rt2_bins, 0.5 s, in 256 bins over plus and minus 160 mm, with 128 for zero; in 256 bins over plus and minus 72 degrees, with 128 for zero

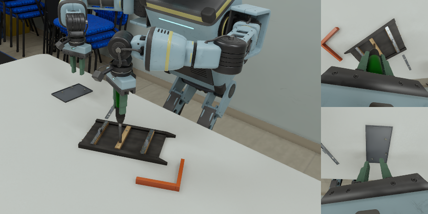R 423 -300 863, 0 0 -100, 27 -96 0, 30. L 581 103 920, 0 -1 -100, -33 -94 1, 31. Base. Camera 1243 747 1461, -70 -51 -50, -62 78 8

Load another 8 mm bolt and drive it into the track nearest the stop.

0 128 128 128 128 128 128 187 128 128 128 128 128 128 255 128 128 128
